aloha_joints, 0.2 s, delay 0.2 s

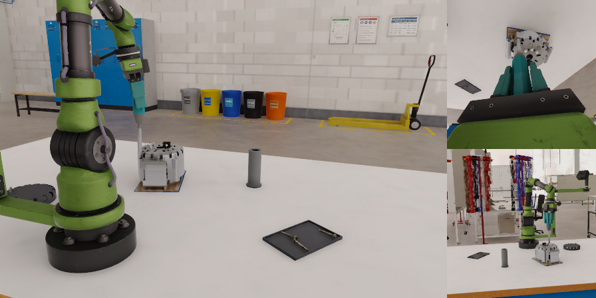R joints 0 0 21 106 -33 83 51, 340 92 254, 14 -12 -98, 77 63 3, 36. Camera -504 -452 383, 91 31 -26, 33 -94 1
[0.009, -0.003, 0.371, 1.848, -0.582, 1.443, 0.887, 0.38]

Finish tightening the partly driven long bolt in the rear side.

[0.008, -0.004, 0.371, 1.864, -0.577, 1.424, 0.897, 0.28]
